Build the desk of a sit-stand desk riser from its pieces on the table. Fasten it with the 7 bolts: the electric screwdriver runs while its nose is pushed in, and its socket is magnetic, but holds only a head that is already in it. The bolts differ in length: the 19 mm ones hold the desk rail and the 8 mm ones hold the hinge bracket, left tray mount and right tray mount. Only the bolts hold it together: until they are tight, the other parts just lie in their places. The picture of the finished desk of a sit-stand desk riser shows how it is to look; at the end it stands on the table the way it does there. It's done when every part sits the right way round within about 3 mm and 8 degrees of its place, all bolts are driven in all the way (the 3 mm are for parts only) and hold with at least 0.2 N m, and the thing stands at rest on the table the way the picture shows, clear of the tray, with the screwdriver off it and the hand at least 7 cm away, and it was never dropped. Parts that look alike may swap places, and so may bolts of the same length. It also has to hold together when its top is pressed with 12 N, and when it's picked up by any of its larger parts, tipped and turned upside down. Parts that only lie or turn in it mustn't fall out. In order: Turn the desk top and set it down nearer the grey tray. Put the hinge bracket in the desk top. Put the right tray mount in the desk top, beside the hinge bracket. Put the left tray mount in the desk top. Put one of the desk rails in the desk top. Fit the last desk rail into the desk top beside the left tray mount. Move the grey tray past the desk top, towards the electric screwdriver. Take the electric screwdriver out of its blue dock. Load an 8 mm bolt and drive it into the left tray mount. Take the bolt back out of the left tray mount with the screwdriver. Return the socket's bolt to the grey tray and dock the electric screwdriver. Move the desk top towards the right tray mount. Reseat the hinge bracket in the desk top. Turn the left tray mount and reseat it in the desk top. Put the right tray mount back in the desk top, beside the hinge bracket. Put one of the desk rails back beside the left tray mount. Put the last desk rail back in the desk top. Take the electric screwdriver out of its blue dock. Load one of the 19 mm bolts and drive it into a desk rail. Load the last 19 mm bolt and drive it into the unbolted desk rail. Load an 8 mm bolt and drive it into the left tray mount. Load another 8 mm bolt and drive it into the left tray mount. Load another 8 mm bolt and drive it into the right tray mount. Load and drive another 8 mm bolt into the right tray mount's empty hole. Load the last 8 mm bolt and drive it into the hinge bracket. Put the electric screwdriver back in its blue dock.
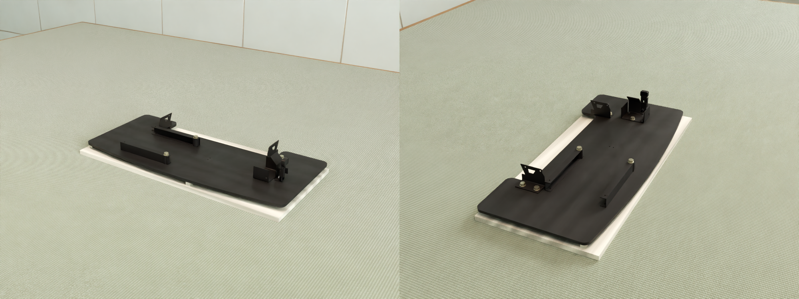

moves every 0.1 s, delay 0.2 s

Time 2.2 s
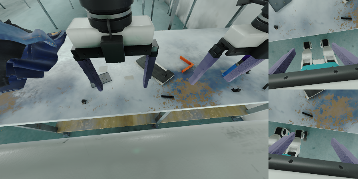C557 R569567303501600500600499508128e625496252 L491561292500600500600500508128e416503291 E495557

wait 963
E510497
E534491
E561484
E575480
E567482
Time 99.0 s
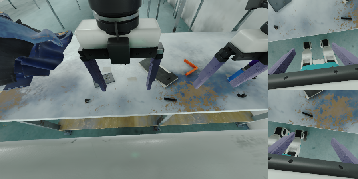C556 R575567297501600500600499500128e626496242 L496561292500600500600500500128e421503297 E499556

hold
hold
hold
hold
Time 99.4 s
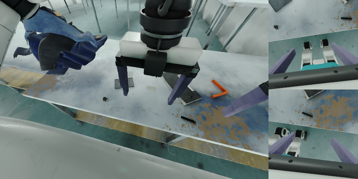C552 R588569274501600500597499474128e624498208 L511562290500600500597500475128e440504314 E514552

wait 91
E499500
E484500
E456500
E423500
E396500
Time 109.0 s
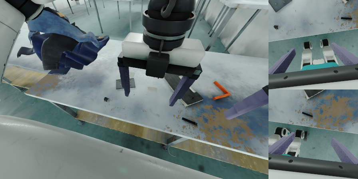C552 R588569274501600500597499474128e624498208 L511562290500600500597500475128e440504314 E514552

E385500
E392500
E417500
hold
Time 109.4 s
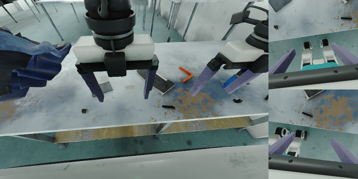C552 R566569305501600500599499513128e624498258 L488562290500600500599500514128e413504285 E492552

hold
hold
hold
hold
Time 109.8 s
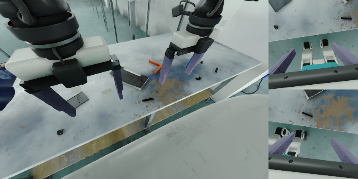C552 R543569321500600500592499540128e612498291 L472562284500600500591500541128e402504259 E476552

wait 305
E502500
E518502
E544505
E566507
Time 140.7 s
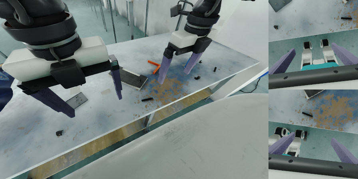C552 R543569321500600500592499540128e612498291 L472562284500600500591500541128e402504259 E475552

E570507
E552505
hold
hold
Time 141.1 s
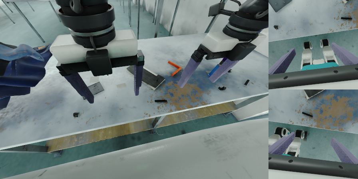C553 R561568309500600500598499519128e622497265 L484562289500600500598500520128e410504280 E488553

hold
hold
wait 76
R501500499 L501500500 B500500495
R504500497500501500500 L503500500500501500500 B500500486
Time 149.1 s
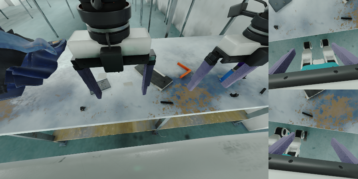C554 R568568303501600500600499509128e624497253 L490562291500600500600500510128e415504289 E494554

R508500494500503500500 L507500501500503500500 B500500476
R512500491500504500500 L511500501500504500500 B500500466
R513500489500504500500 L512500501500504500500 B500500456
R513500489500504500500 L512500501500504500500 B500500447
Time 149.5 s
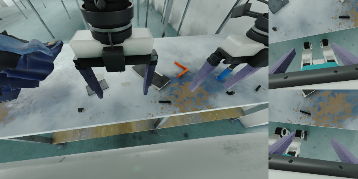C554 R570568301501600500600499507128e626499251 L492562291500600500600500508128e417504289 E494554

R512500490500504500500 L511500501500504500500 B500500440
R511500491500504500500 L510500501500504500500 B500500434
R509500491499503499500 L508500501501503500500 B500500429
R507500492499503499500 L507500500501503500500 B500500425
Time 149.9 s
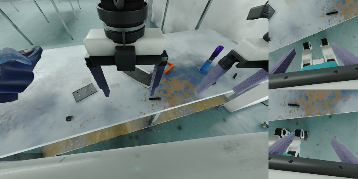C554 R576568297500600501600500501128e631508246 L497562291500600500600500501128e422504291 E494554

R506500494e505517499 L506499500 B500500422
R504500496500501500500 L504500500500501500500 B500500422
R502500498 L502500500500501500500 B500500423
B500500425
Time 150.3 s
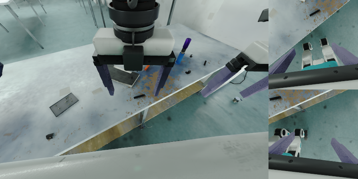C554 R579568294500600500600500497128e635517241 L500562291500600500600500497128e428504294 E494554

R499500501e499497502 L498500499 B500500428
R497500503500499499500 L497500499500499500500 B500500433
R495500505500498499500 L495500500500498500500 B500500440
R493500506500497500500 L493500500500497500500 B500500448
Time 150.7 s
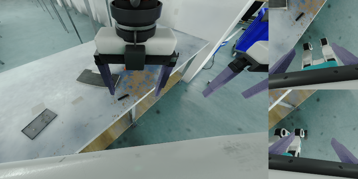C554 R579568293500600500600500496128e634518245 L500561291500600500600500496128e425504292 E494554

R491500508500497500500 L492500500500497500500 B500500456
R490500509500497500500 L491500500500497500500 B500500465
R489500510500497500500 L489500499500496499500 B500500475
R488500510500496500500 L488500499500496499500 B500500485
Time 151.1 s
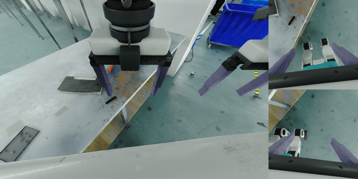C554 R576568296500600500600500500128e632511247 L497562291500600500600500500128e423504291 E494554

R487500511500495500500 L488500499500496500500 B502500494
R487499510500496500500 L489500499500496500500 B512500500
R490500508500497500500 L492500500500496500500 B525500501
R494501507 L495501502 B531500500
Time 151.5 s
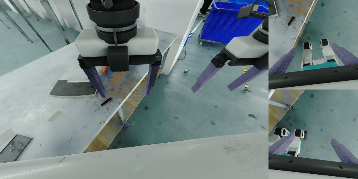C554 R572568300501600500600499505128e627501251 L493562291501600500600499505128e418505290 E494554

R498501504e497495500 B526500500
hold
hold
L500499497
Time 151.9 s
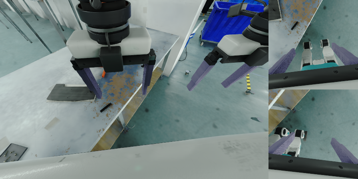C554 R568568302501600499600499509128e624497254 L490562291501600500600499510128e415504289 E494554

hold
R500501502
hold
hold
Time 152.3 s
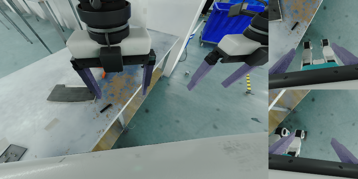C554 R568568303501600500600499509128e624497253 L490561291500600500600500510128e415505289 E494554

hold
hold
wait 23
R497501499500501502500
R493501498499503504500
